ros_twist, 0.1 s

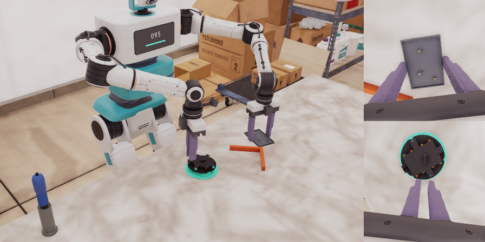R 501 -130 85, -1 0 -100, 93 -38 -1, 16. L 521 250 14, 1 0 -100, 31 95 0, 78. Base. Camera 1320 -933 911, -63 58 -51, 67 74 1

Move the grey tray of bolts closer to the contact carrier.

right_twist: {linear: {x: -0.001, y: -0.009, z: 0.009}, angular: {x: 0.00, y: 0.00, z: 0.00}}
right_gripper: {position: 0.056}
left_twist: {linear: {x: 0.000, y: 0.001, z: -0.024}, angular: {x: 0.00, y: -0.03, z: 0.01}}
left_gripper: {position: 0.092}
cmd_vel: {linear: {x: 0.000, y: 0.000}, angular: {z: 0.00}}
